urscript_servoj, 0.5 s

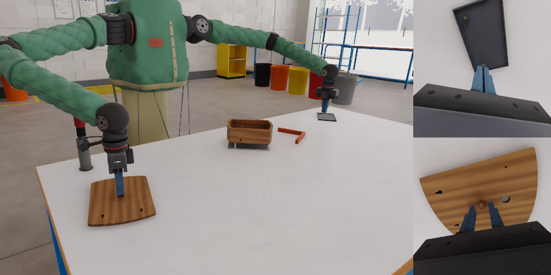R joints 76 60 -93 89 -97 74 -43, 802 -479 40, 0 0 -100, -96 28 0, 28. L joints 18 84 -34 95 -98 75 111, 609 742 53, -1 1 -100, 98 22 -1, 2. Torso joints 680. Camera 1578 -705 477, -78 53 -34, 56 83 1
servoj([1.3182, 1.0455, -1.6231, 1.5565, -1.6991, 1.2903, -0.7520]) # right
rq_move(189) # right
servoj([0.3096, 1.4590, -0.5885, 1.6597, -1.7057, 1.3044, 1.9452]) # left
rq_move(251) # left
set_torso([0.680])

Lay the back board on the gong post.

servoj([1.3009, 1.0369, -1.6255, 1.5421, -1.7063, 1.2722, -0.7553]) # right
rq_move(254) # left
